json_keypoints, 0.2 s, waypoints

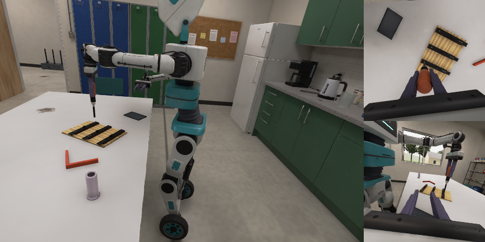R 423 -228 185, -8 99 -13, 100 8 0, 40. L 583 102 216, 1 1 -100, -37 93 0, 35. Base. Camera -106 1123 578, 11 -91 -40, -98 -16 11
{"right": {"points": [433.2, -347.0, 201.0, 393.4, -231.0, 184.9, 452.9, -225.9, 184.9]}, "left": {"points": [582.2, 100.9, 336.5, 572.8, 127.3, 216.6, 593.2, 76.1, 216.4]}, "base": [0.0, 0.0, 0.000]}

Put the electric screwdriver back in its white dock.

{"right": {"points": [445.7, -324.8, 201.2, 404.9, -209.2, 184.9, 464.3, -203.6, 185.2]}, "left": {"points": [576.0, 130.5, 337.8, 568.5, 152.3, 217.9, 585.2, 110.3, 217.7]}, "base": [0.0, -0.1, 0.083]}
